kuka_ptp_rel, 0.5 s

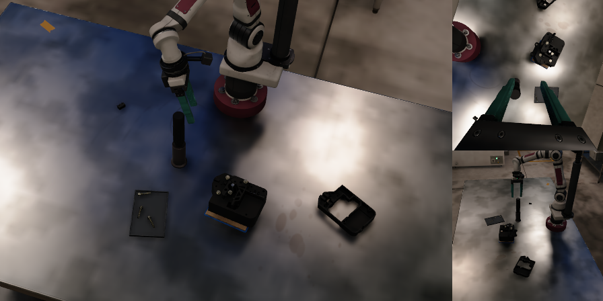R joints 24 7 107 -7 85 21, 318 -60 268, 5 31 -95, 97 22 12, 56. Camera 1371 277 1568, -59 -13 -80, -29 96 5

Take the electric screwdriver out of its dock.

PTP_REL {A1 -3.65, A2 -1.84, A3 6.66, A4 -10.87, A5 -12.40, A6 12.91}
